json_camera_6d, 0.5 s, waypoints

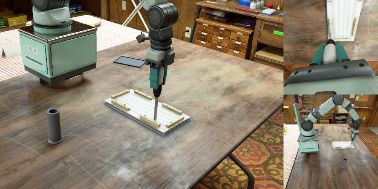R 54 -39 1118, -5 89 46, 56 -35 75, 35. Camera 655, 5 -89 -46
{"arm": {"position": [0.054, -0.039, 1.118], "rotation": [-0.827, -0.289, 0.483, 0.561, -0.355, 0.748], "gripper": 0.035}}

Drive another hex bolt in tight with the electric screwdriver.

{"arm": {"position": [0.052, -0.037, 1.120], "rotation": [-0.826, -0.295, 0.480, 0.561, -0.351, 0.749], "gripper": 0.025}}
